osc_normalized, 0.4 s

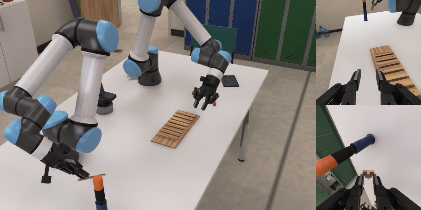R 333 -602 164, 62 34 -71, -79 18 -59, 22. L 535 64 142, -12 -79 -60, -98 20 -7, 36. Camera 1015 -1300 1013, -40 76 -52, 89 45 -2

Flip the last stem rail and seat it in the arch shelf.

[0.239, 0.505, 0.074, -0.266, -0.184, 0.477, 0.61, 0.106, 0.051, 0.018, -0.262, 0.122, 0.251, 0.16]
